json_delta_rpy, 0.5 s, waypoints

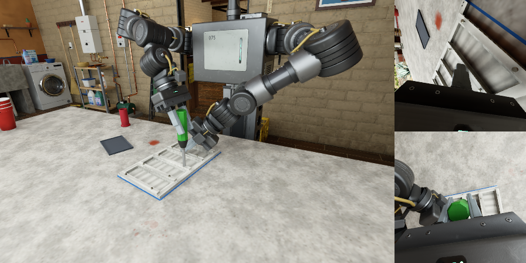R 580 102 152, 2 45 -89, 100 -5 0, 31. L 509 38 31, 23 -67 -70, -23 67 -71, 0. Base. Camera 1031 457 388, -75 -52 -40, -56 83 -3

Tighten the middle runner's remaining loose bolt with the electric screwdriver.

{"right": {"position": {"x": 1.2, "y": -0.4, "z": -4.9}, "rotation": {"roll": -0.3, "pitch": 0.3, "yaw": -0.9}, "grip": 0.00}, "left": {"position": {"x": 0.2, "y": -0.6, "z": -3.8}, "rotation": {"roll": 0.5, "pitch": 0.3, "yaw": -0.2}}}
